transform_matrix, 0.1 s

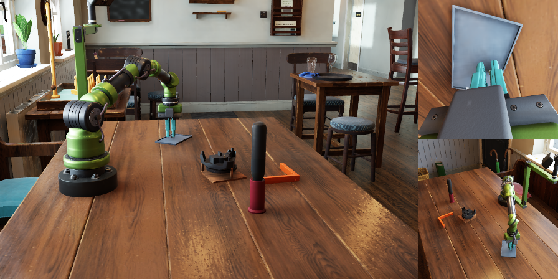R 267 525 25, 0 0 -100, -99 14 0, 12. Camera 201 -1313 489, 12 96 -26, 99 -12 0
matrix: -0.140 -0.990 -0.004 0.267 -0.990 0.140 0.000 0.525 0.000 0.004 -1.000 0.025; gripper: 0.012

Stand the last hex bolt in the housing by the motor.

matrix: -0.133 -0.991 -0.004 0.268 -0.991 0.133 0.000 0.525 0.000 0.004 -1.000 0.016
